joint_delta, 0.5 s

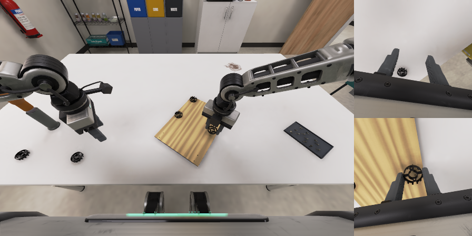R joints 105 37 -126 115 -91 60 110, 381 -149 41, 1 1 -100, -58 -81 -1, 37. L joints 100 70 -106 130 -92 83 0, 329 261 112, 0 0 -100, -87 -50 0, 56. Torso joints 348. Base. Head 0 52. Camera 115 0 454, 62 0 -79, 0 -100 0

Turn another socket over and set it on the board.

R486492496491493496503490 L500499500499500500500500 B500500500 E500499
